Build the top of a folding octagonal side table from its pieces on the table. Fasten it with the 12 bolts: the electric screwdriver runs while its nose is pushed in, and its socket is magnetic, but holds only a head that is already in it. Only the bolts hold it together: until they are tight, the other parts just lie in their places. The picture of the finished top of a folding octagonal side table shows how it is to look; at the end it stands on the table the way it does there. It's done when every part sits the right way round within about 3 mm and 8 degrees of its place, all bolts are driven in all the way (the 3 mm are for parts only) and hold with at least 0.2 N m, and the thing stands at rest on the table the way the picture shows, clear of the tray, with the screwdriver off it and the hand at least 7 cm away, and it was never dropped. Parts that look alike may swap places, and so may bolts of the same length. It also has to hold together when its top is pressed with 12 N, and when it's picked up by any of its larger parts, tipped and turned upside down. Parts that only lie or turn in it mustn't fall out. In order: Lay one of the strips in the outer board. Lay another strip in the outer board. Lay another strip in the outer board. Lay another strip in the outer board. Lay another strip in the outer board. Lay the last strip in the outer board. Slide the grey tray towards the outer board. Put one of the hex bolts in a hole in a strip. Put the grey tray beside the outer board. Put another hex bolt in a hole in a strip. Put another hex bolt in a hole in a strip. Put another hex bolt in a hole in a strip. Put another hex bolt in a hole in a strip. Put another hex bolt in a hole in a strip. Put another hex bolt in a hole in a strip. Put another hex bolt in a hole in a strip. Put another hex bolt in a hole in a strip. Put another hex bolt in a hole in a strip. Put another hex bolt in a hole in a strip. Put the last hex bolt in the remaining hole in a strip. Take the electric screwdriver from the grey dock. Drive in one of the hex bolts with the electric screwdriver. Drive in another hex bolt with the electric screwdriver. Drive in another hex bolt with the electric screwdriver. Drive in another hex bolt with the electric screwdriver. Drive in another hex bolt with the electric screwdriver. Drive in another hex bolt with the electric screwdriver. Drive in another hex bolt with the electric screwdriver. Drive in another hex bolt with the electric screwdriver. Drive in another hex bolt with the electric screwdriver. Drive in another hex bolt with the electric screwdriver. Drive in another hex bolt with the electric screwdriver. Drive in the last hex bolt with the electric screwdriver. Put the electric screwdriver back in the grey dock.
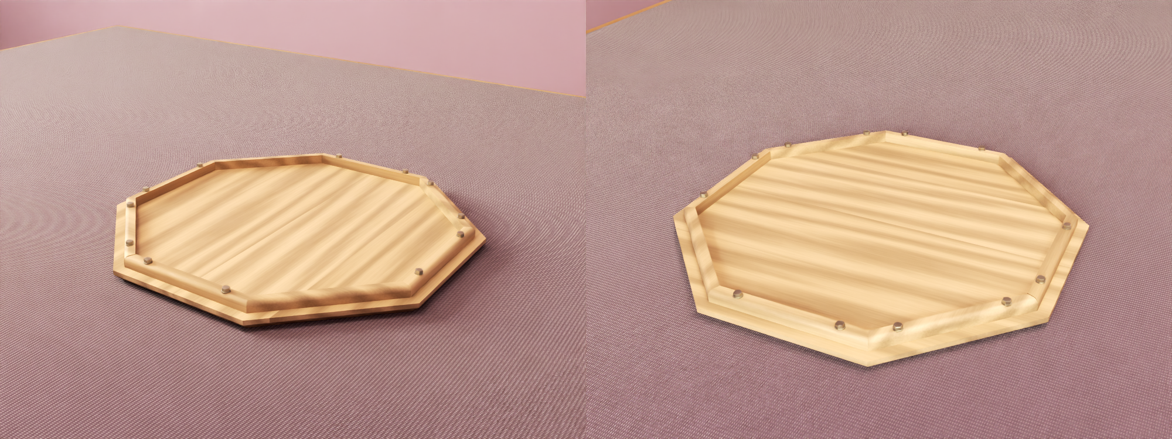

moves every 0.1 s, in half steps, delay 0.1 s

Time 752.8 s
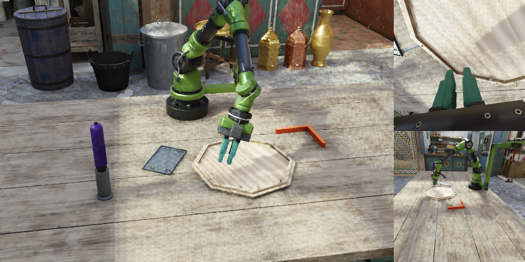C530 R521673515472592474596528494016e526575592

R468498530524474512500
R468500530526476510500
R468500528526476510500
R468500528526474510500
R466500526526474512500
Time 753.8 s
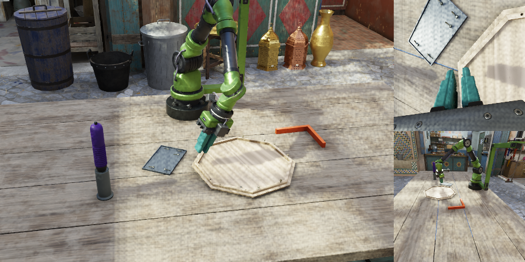C530 R503673530459591502577533554013e518572589

R470506525526474510500
R470506525526474510500
R469506523526474512500
R471508523526474512500
R472510525526474510500
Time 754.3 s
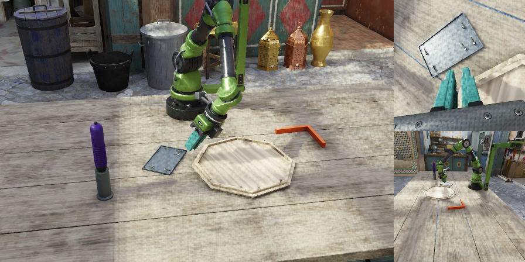C530 R495674536448585512558525578013e518574587

R472508525524474510500
R471508523524474510500
R473510523524476510500
R477510520522480511500
R482512515517484507500
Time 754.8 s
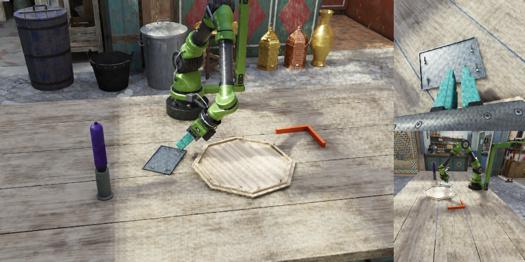C530 R487677543437576517535509593013e519575585

R486514511513486504500e513512494
R489518508509492503500
R495520505502496502500
R498518502
R500514500500500500500
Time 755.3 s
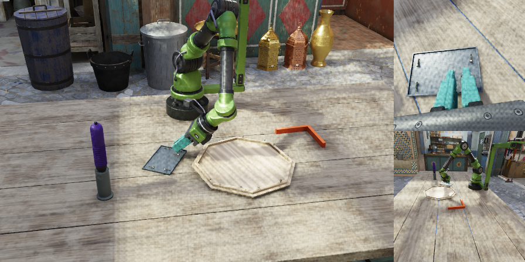C530 R484681546432571518525500597013e522578583

R500508500
hold
hold
hold
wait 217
R500494500
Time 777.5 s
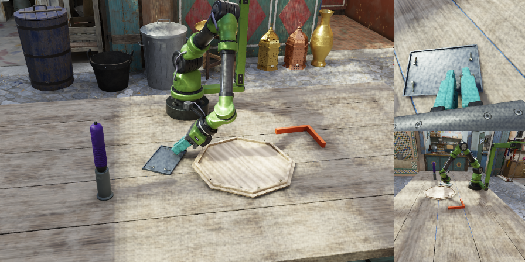C530 R483683546432571518525500597013e522580582

R500484500
R504472499498504500500
R509464494496508499500
R514468488493514497500
R521478480491522493500
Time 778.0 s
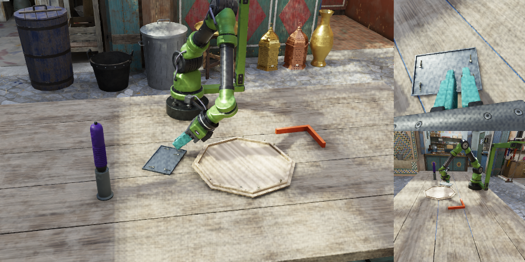C530 R485676545433572519529502596013e521577585

R526486473487528492500
R531490468485530492500
R535492468485532492500
R536492470484534490500
R536494470482534491500
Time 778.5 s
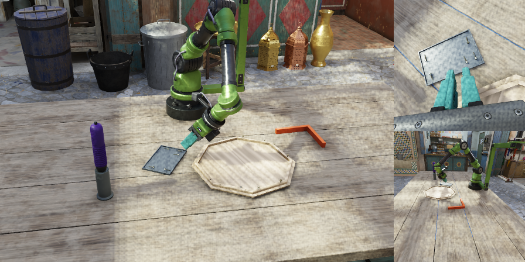C530 R493673537445579526554511583013e520578583

R538496469483532493500
R538496469485532492500
R537496467484534490500
R539498465482534491500
R539500465482532491500
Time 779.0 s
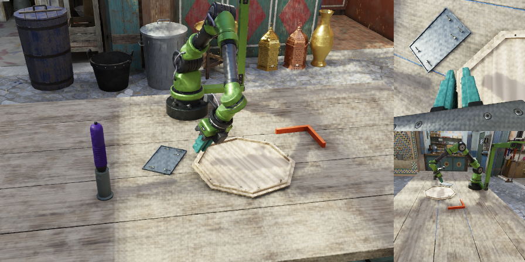C530 R503672529460587528578517560013e519581579

R537502466484532490500
R537502467484532490500
R539502467482532491500
R539504467482534491500
R539506467482534491500
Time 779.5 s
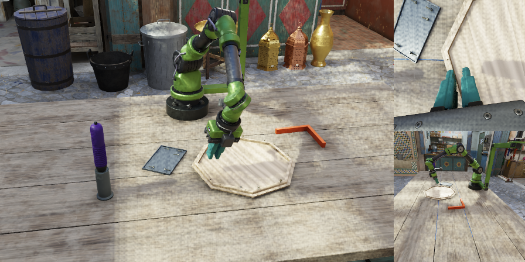C530 R514672519476594523594517530013e520584576

R539506465482532491500
R541508465484532490500
R539512465484532490500
R537512466482532491500
R537512464482532491500
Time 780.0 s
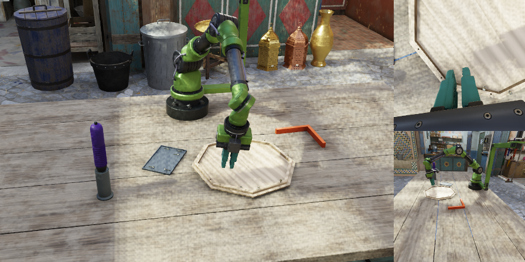C530 R525674510490598514599511498013e521587573

R535510466482532491500
R534510470485528492500
R528514475489522494500
R521518482491516493500
R513520490493510497500
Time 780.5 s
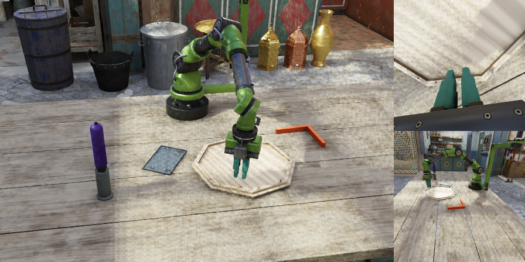C530 R533678502499600502596502471013e524591572

R508520497498506498500
R502516500
R500512500
hold
R500502500
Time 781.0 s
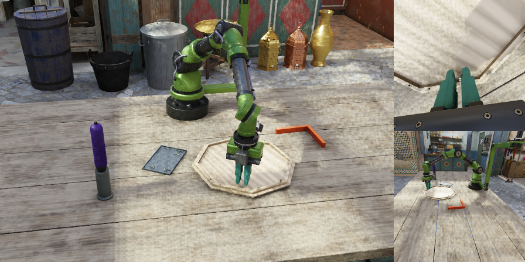C530 R535682501500600501595500468013e525593571

hold
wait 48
R500500500498500498503
R500500500497500494500
R500502500496500488500
R498504500495500481500
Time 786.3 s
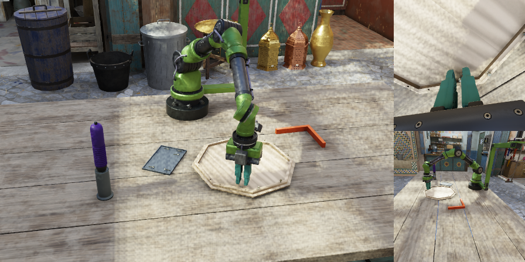C530 R535682501503600499595497468015e524592571

R498504500492498479496
R498502500493500481500
R500502500495500485500
R500500500496500488506
R500502500497500492500
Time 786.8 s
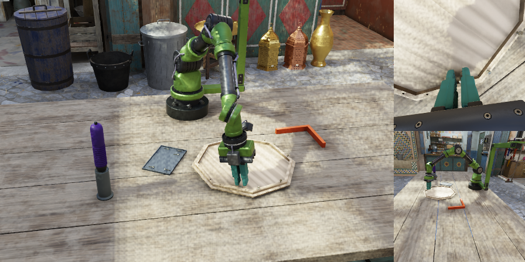C530 R535683501520598494593479469012e517587571

R500504500
R500506500500500498500
R500508498500500498500
R502508498
R502506498
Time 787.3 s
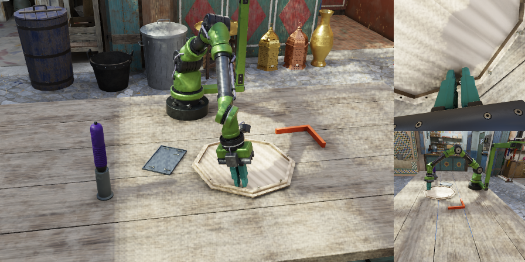C530 R534685501523597492592476469012e515587571

R502504500
R500502500
hold
hold
hold
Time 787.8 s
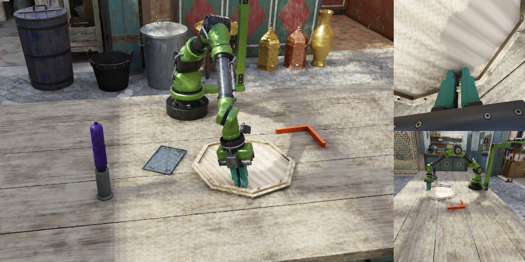C530 R535685501523597492592476469012e515588571

hold
hold
hold
hold
hold
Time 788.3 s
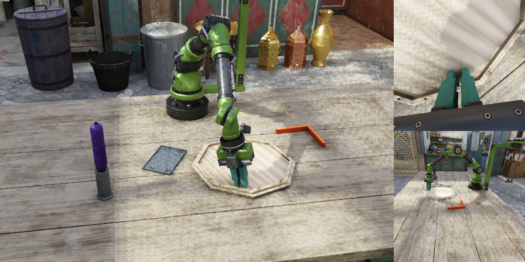C530 R535685501523597492592476469012e515587571

hold
hold
hold
hold
hold
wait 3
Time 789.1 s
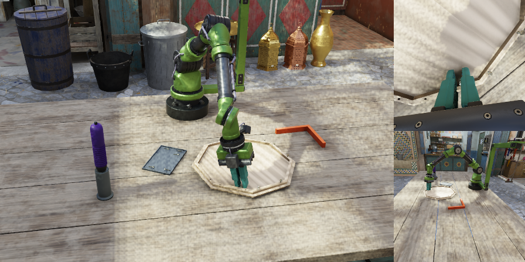C530 R535685501523597492592476469012e515587571

hold
hold
hold
hold
hold
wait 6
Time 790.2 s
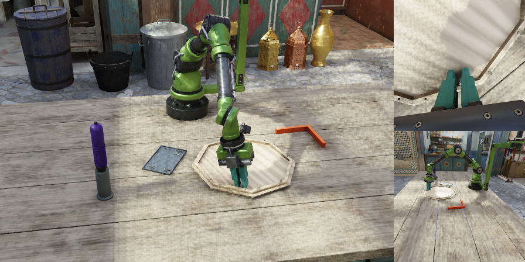C530 R535685501523597492592476469012e515587571

hold
hold
hold
hold
hold
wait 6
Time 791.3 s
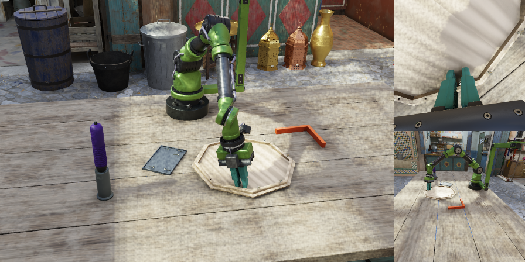C530 R535685501523597492592476469012e515587571

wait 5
R500502500500500500488
hold
hold
hold
hold
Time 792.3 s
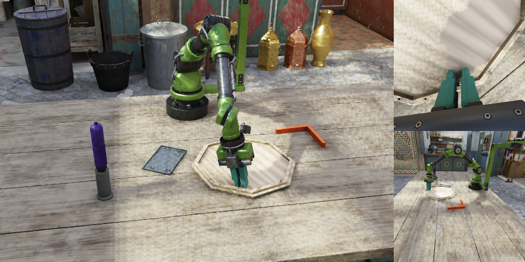C530 R535685501523597492592476469007e515587571

hold
hold
hold
hold
hold
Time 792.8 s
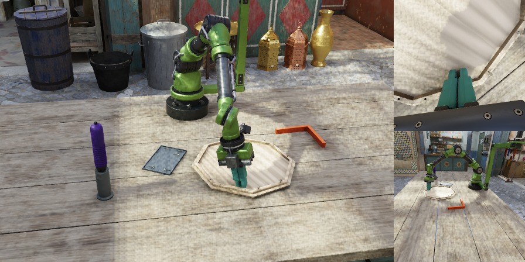C530 R535685501523597492592476469006e515587571

hold
hold
hold
hold
hold
